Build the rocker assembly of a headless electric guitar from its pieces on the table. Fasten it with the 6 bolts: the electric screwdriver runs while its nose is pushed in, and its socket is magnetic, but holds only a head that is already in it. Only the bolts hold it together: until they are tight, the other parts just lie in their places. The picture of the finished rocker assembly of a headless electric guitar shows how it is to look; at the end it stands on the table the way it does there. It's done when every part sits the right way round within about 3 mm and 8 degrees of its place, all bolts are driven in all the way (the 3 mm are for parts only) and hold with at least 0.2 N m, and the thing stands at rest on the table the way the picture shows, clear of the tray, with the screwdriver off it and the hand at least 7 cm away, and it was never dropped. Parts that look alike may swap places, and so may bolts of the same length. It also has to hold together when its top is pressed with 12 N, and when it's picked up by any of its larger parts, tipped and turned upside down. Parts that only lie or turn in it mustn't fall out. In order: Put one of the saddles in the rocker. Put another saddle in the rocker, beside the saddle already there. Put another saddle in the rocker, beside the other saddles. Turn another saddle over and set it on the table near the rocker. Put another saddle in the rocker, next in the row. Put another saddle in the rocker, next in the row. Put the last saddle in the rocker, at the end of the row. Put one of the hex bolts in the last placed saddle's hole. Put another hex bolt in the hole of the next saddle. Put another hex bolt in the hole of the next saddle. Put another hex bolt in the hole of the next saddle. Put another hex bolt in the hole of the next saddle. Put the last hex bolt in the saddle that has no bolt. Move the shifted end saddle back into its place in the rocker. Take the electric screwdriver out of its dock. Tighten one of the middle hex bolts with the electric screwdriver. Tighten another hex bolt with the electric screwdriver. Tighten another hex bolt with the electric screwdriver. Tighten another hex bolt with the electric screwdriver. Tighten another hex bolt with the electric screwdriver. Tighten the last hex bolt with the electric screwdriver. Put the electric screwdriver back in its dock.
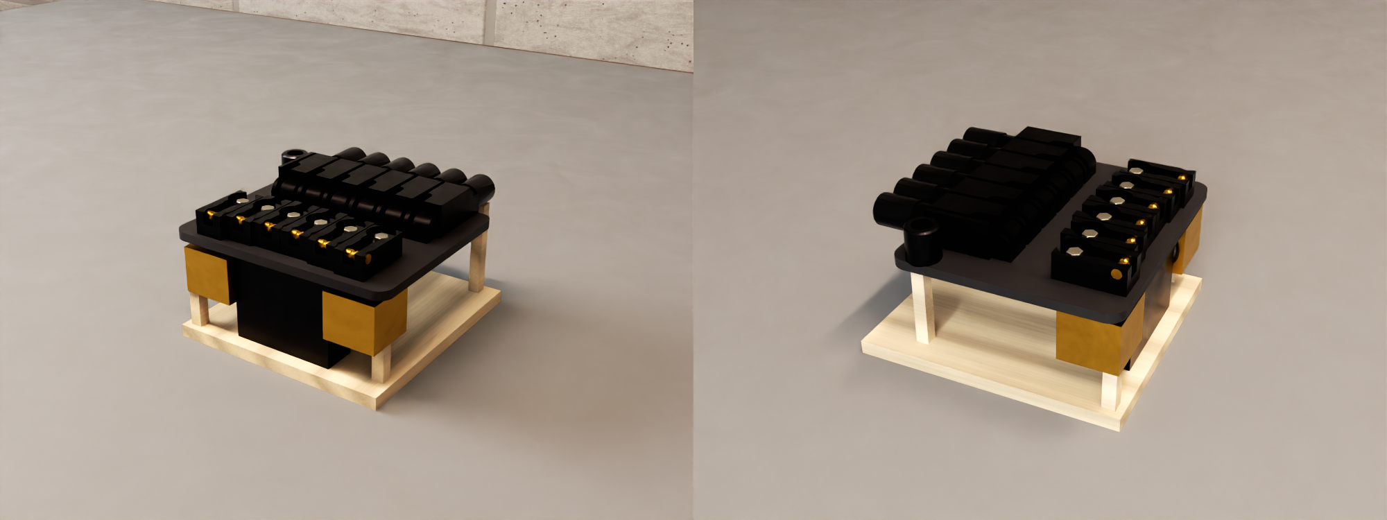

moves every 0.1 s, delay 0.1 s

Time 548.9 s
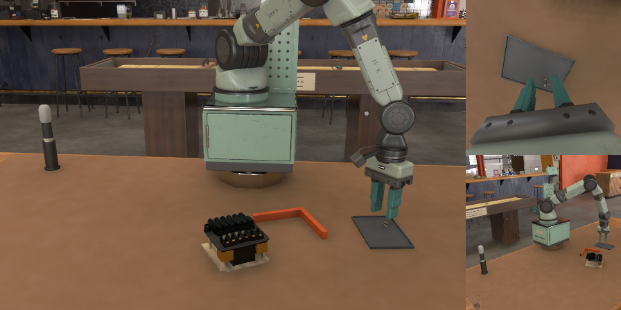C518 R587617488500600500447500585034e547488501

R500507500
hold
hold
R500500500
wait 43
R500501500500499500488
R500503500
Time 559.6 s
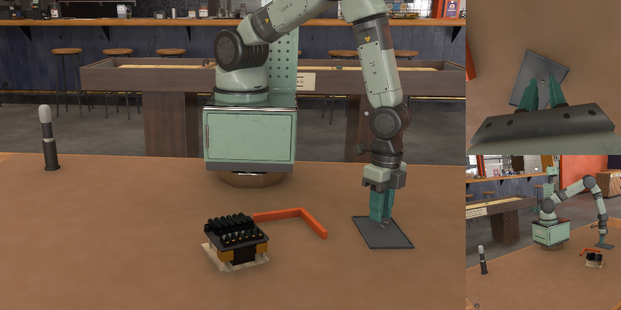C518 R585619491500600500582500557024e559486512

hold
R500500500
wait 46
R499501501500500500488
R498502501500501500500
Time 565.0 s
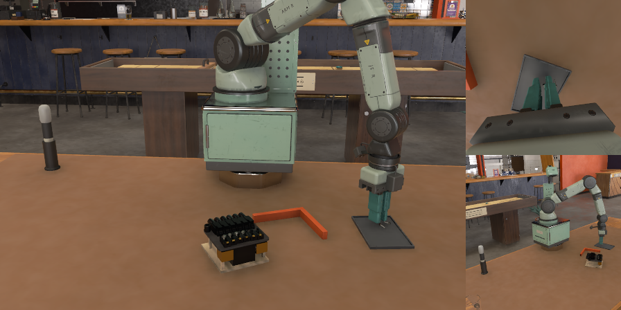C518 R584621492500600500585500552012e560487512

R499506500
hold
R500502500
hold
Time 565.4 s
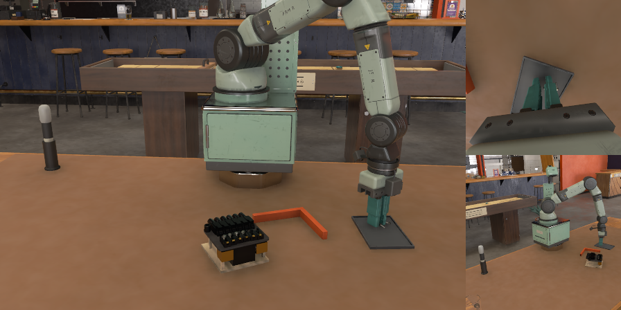C518 R584623492500600500585500552012e561489511

R501500500500500500488
hold
R500500500
hold
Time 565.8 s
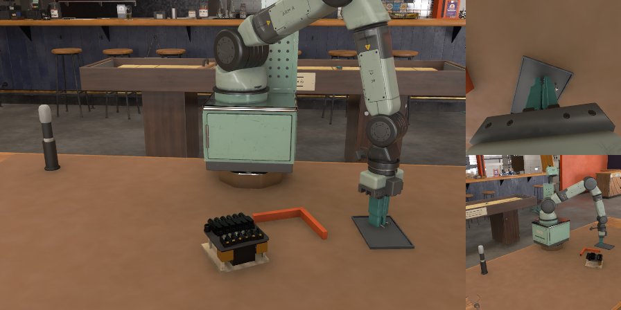C518 R584623491500600500585500552006e561489511

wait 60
R500500500
R500495501
R500489500
R495482498501500501500
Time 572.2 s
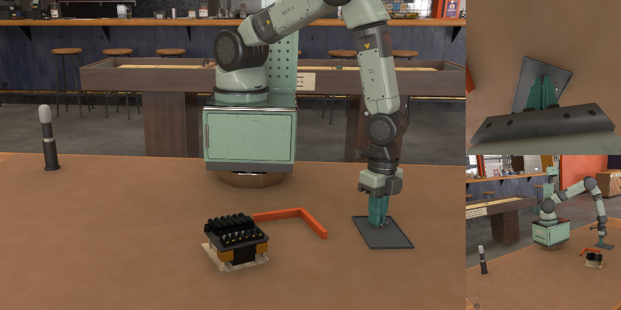C518 R584622492500600500585500552006e561488512

R488477495502499502500
R476475490506497503500
R465475486510495506500
R457478482515492510500
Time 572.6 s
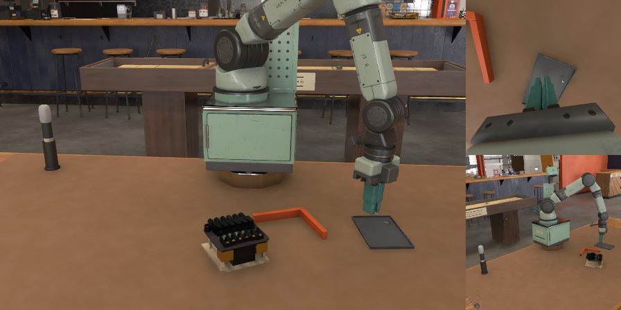C518 R577613489497600505584500554006e555482511

R455480482518489514500
R453483480521487517500
R452484479521486519500
R452486478521486520500
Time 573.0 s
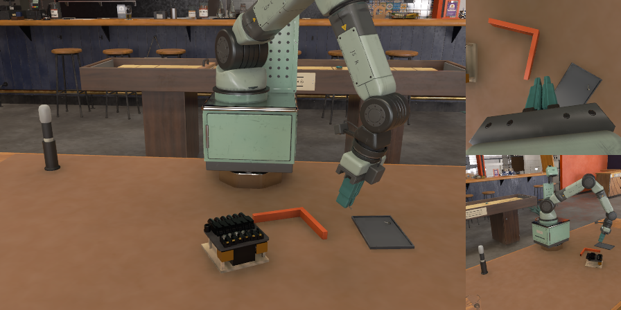C518 R556604480471591531572500569006e543486500

R453486477520486522500
R452487476520486524500
R452487477518486525500
R453488477517485525500
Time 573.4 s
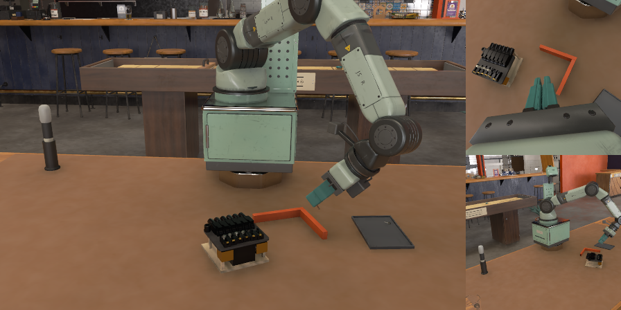C518 R537598470439566544558500581006e544501494

R454489476516485526500
R456492478513487524500
R456495479511488523500
R461500482507490517500
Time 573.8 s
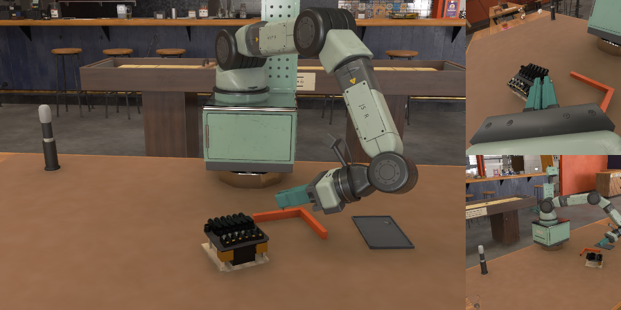C518 R521594462417537541544500590006e547514491

R465505484505493511500
R473510489502496506500
R482514493501498503500
R491514496
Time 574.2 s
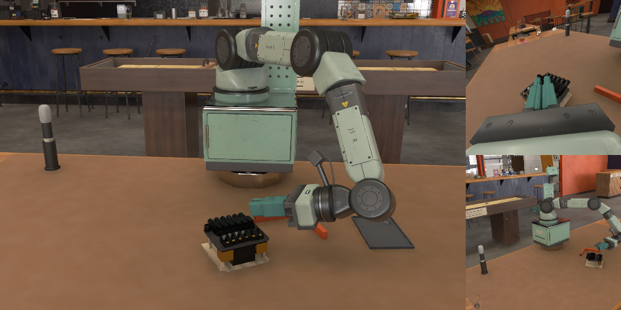C518 R508598456409521536537500593006e545526489

R496511498
R499506500
R500503500
hold
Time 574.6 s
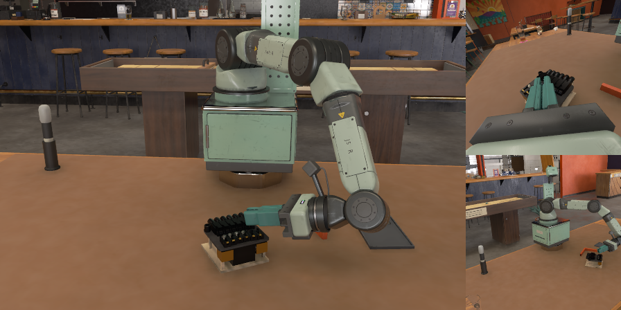C518 R506601456409521536536500593006e544529488

hold
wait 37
R500501500
R500502500
R500504500
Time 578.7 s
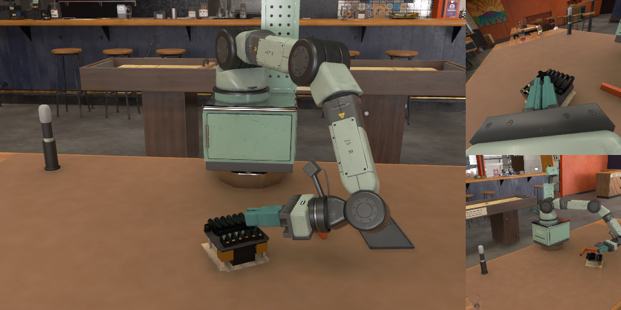C518 R507601456409521536536500593006e544529488

R500505500
R500506500
R500505500
R500504500
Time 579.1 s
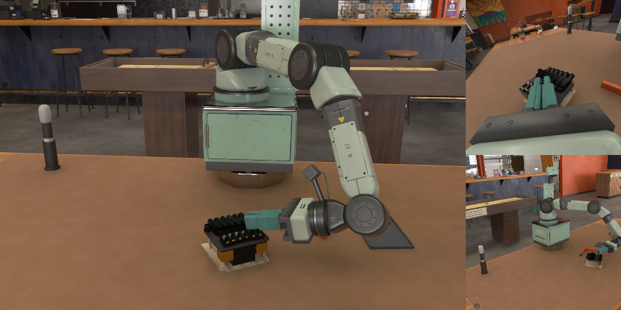C518 R507603456409521536536500593006e544531488

R500503500
R500502500
hold
hold
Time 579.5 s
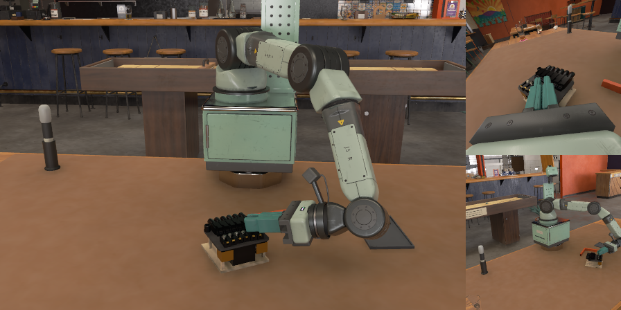C518 R507604456409521536536500593006e544532488

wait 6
R500501500
hold
R500501500
hold
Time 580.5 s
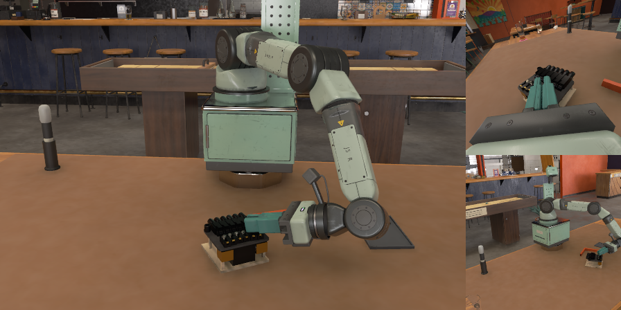C518 R507604456409521536536500593006e544532488

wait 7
R499501499
R498501499
hold
R499500500500500501515
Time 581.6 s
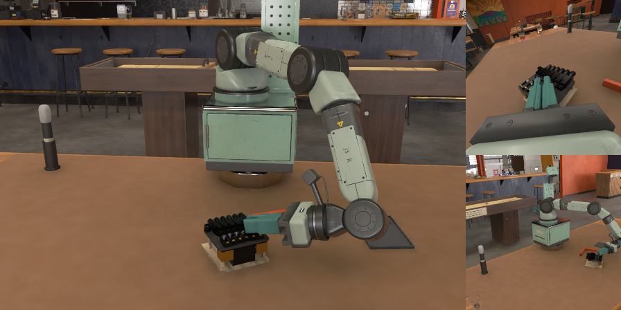C518 R506605456409521536537500593006e544533488

hold
R500500500
hold
hold
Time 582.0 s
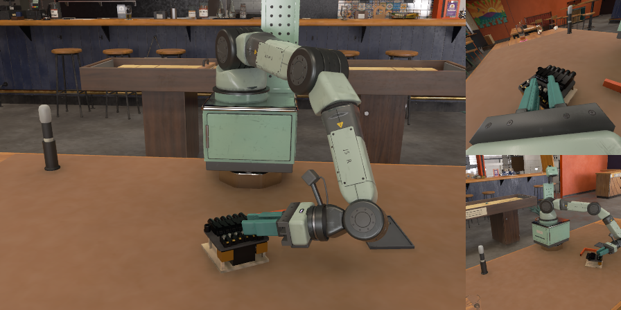C518 R506605456409520536537500593021e544533488

hold
hold
hold
hold
hold
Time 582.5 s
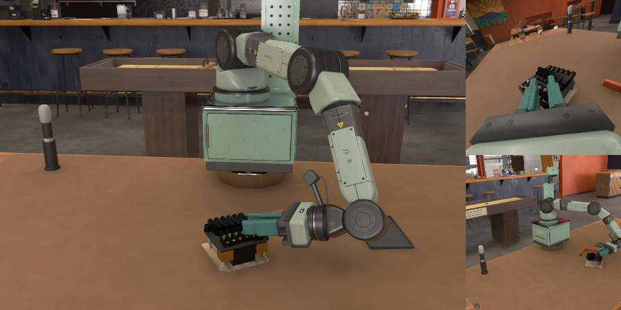C518 R506605456409520536537500593021e544533488

hold
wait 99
R500497500500500500505
R500492500
R502487500500499499503
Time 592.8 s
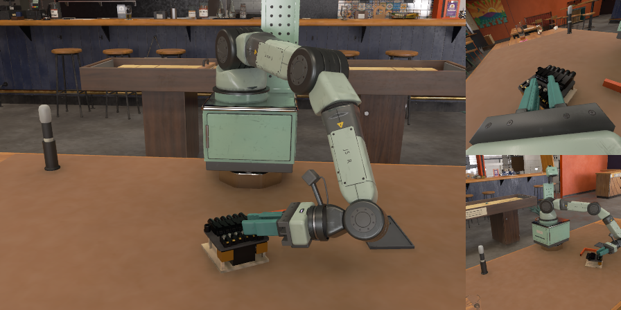C518 R506604456409520536537500593021e544533488

R507483501500498499500
R516483503499496498500
R527487506498492496500
R535493508498485492500
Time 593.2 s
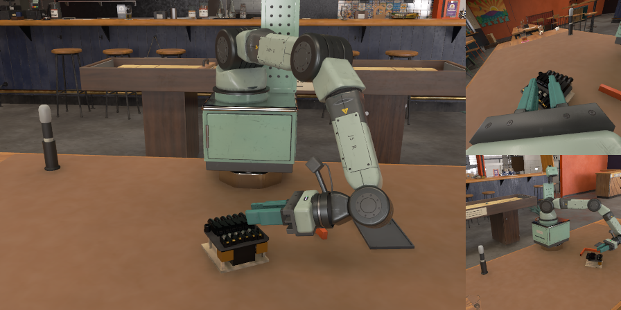C518 R509598456408522533534500594024e546525490

R542498509498477488500
R542502509498472484500
R542504509500467481500
R538505508502466481500
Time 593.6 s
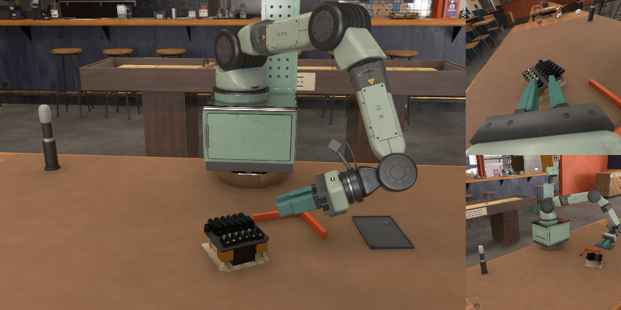C518 R525597460407537504505500600024e556508498

R538506508504465481500
R539506508507464481500
R537506508509465482500
R537506509511465483500
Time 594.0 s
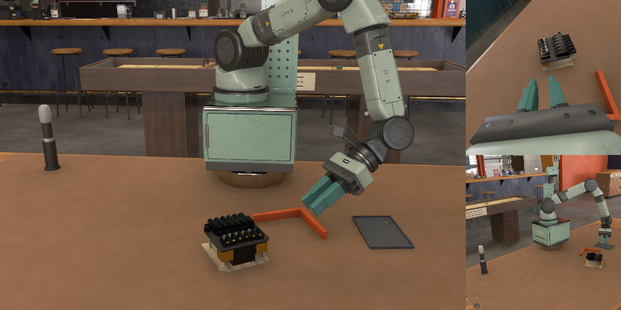C518 R541599463429561465456500590024e560490510

R537506510514464485500
R538507512516463487500
R537507513517463489500
R536507514518464491500
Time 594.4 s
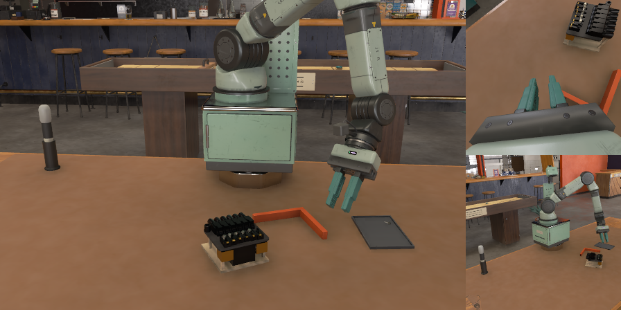C518 R558602468470583452414499551024e555476515

R536507515520464493500
R533507515519466495500
R530506514517469498500e474502480
R526505514515472500500
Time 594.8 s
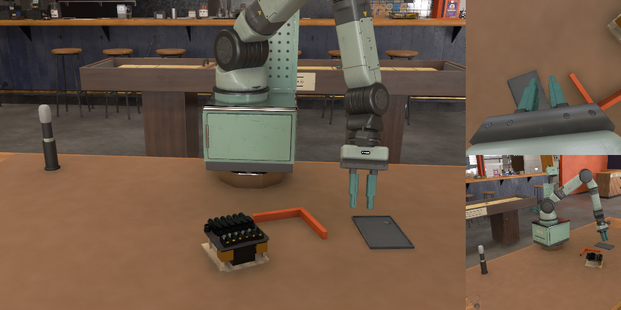C518 R572605475498595468400499503024e546474511

R527507519516472502500
R530509525517470503500
R530512527515473504500
R528516526511479504500
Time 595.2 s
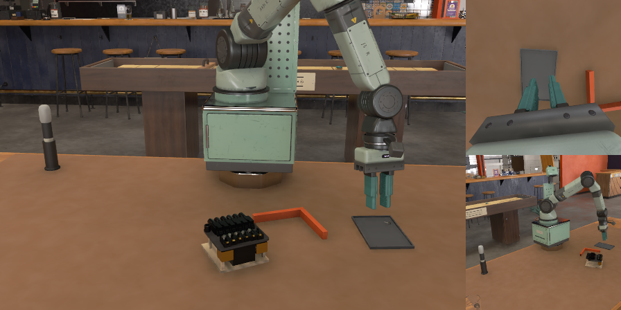C518 R583608483503600491407499464024e536484498

R521520519507486503500
R514522513504492501500
R506519506
R503515503500499500500
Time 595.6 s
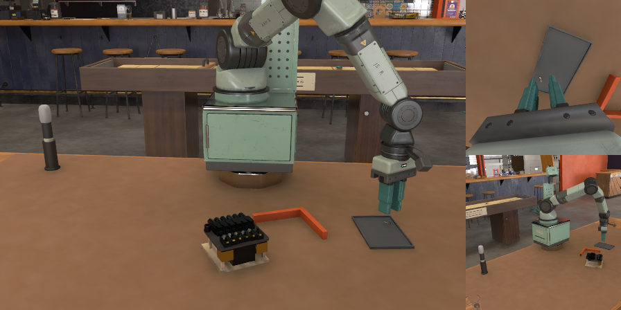C518 R591616490500600500414500448024e541494495

R501508500
hold
hold
hold
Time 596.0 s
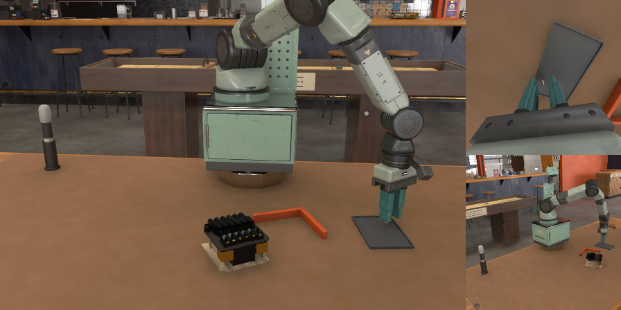C518 R591619490500600500415500448024e542495495

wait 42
R499501501500500500488
R499501503
R498501505
R496502508500499500500
R495504510
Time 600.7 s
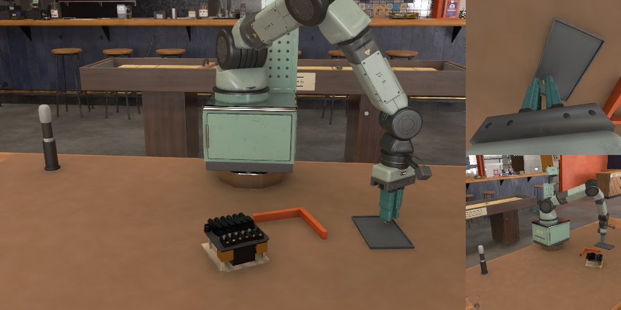C518 R591619492500600500415500448012e542495495

R496506509
R498507505
R499507502
R499507501
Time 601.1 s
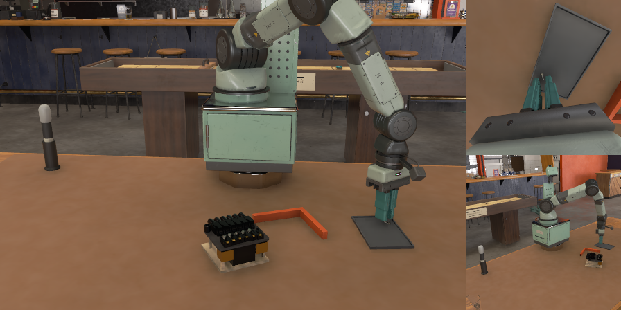C518 R589621495500600500415500447012e544495496

hold
R500503500
hold
R500501500500500500488
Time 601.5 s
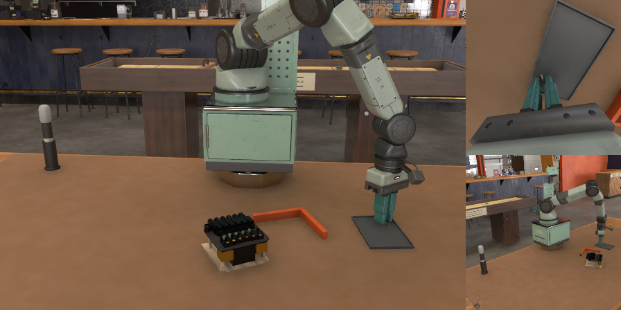C518 R589623495500600500415500447012e545496496

hold
hold
hold
hold
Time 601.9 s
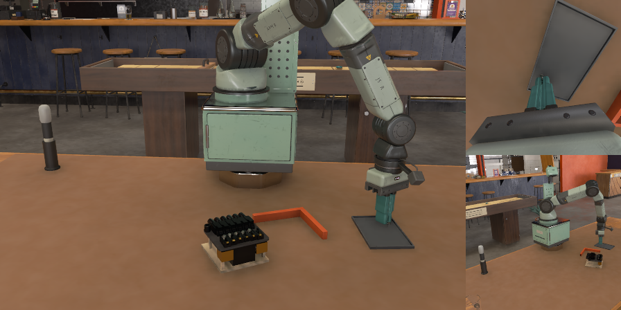C518 R589623495500600500415500447002e545496496

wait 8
R500498500
R500495500
R497494500
R494495500
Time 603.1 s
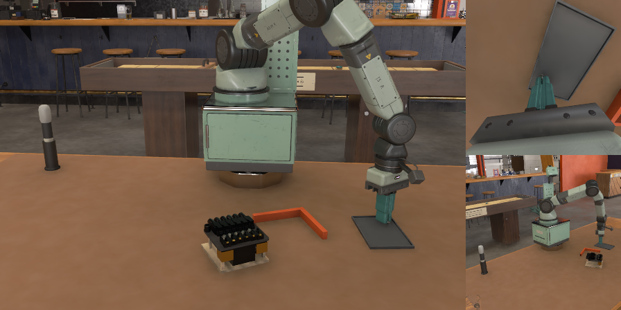C518 R589623495500600500415500447002e544495496

R491498500
R490501500
R493504500
R497505500
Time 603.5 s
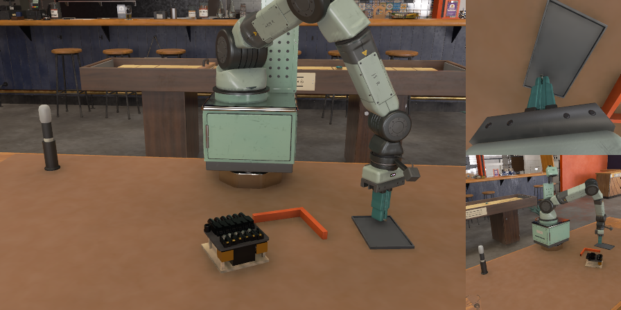C518 R586622495500600500415500447002e543494496

R500504500
R500503500
hold
R500500500500500500514
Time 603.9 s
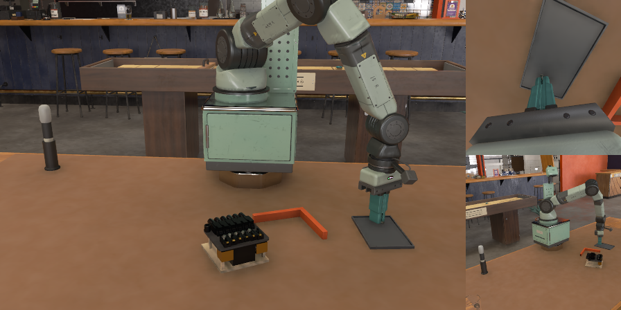C518 R585623495500600500415500447002e543495496

R500500500500500500510
hold
R500500500
hold
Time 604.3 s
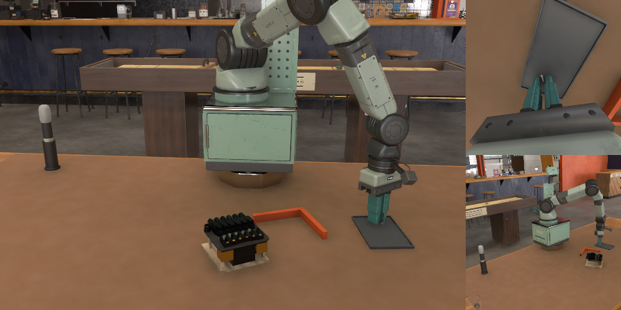C518 R585623495500600500415500447012e543495496

R501499498
R503499495
R505500492
R507500490
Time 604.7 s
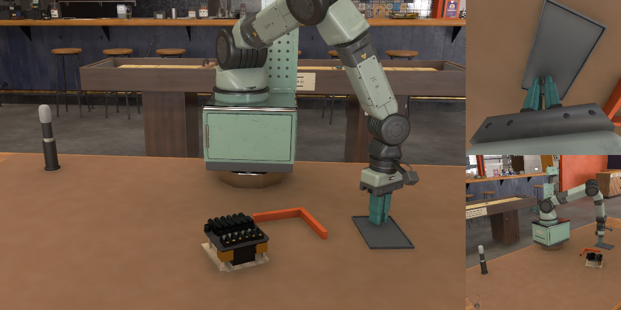C518 R586623493500600500415500447012e542495495

R507500489
R505501490
R504501493
R503500495
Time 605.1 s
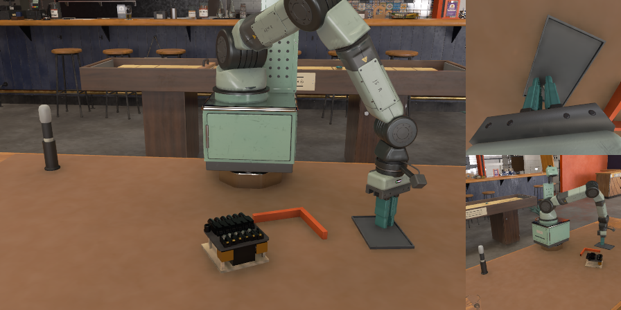C518 R589623489500600500415500447012e542498493

hold
hold
hold
R500500500500500500488
hold
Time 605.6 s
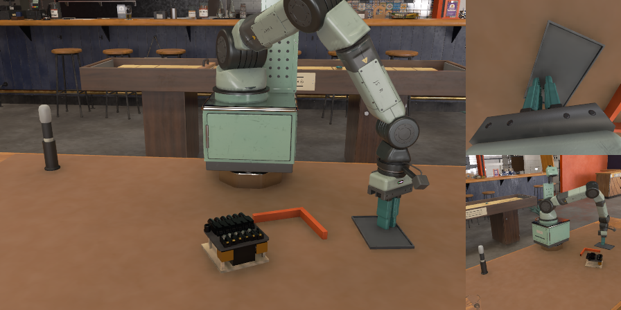C518 R589623489500600500415500447012e541498493

hold
hold
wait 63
R500496500
R499490500
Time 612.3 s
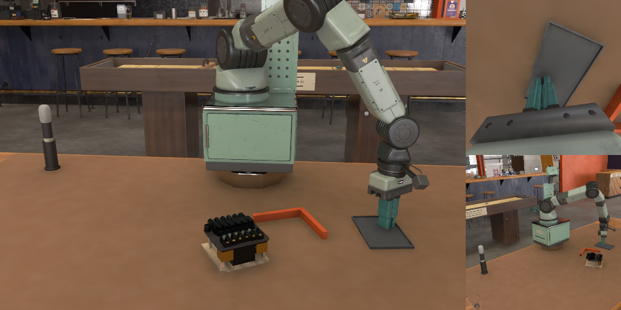C518 R589623489500600500415500447006e541498493

R495482498500502500500
R489477495500504500500
R478477489500511500500
R468479484501518500500
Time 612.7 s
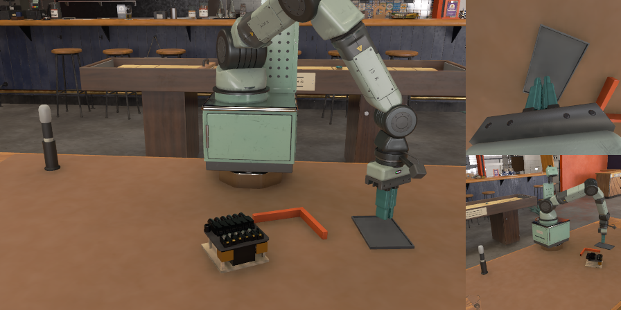C518 R586616487500600499413500450006e538493494

R459482481500527500500
R456485481500534500500
R455488481499540500500
R455490482498542500500
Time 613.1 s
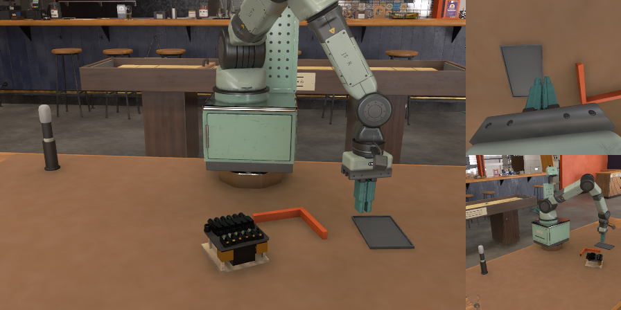C518 R569609480500600499401500490006e527484495

R458491485493540502500
R458490486487540505500
R462489489482537510500
R465489490480535513500
